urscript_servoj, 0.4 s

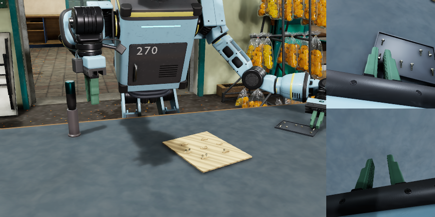R joints 109 21 -47 40 53 -108 -95, 681 -321 238, 1 0 -100, 96 27 1, 26. L joints 54 29 41 54 61 -97 89, 537 528 23, 58 -64 -50, -74 -67 -1, 11. Torso joints 410. Base. Camera 1589 -350 513, -92 23 -32, 24 97 0
servoj([1.9101, 0.3600, -0.8254, 0.6917, 0.9262, -1.8856, -1.6667]) # right
rq_move(194) # right
servoj([0.9361, 0.5029, 0.7138, 0.9443, 1.0725, -1.6909, 1.5518]) # left
rq_move(229) # left
set_torso([0.410])
set_base([0.000, 0.000, 0.0000])

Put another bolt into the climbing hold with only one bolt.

servoj([1.9104, 0.3596, -0.8258, 0.6908, 0.9260, -1.8852, -1.6676]) # right
servoj([0.9140, 0.4886, 0.7225, 0.9823, 1.0766, -1.6977, 1.5643]) # left
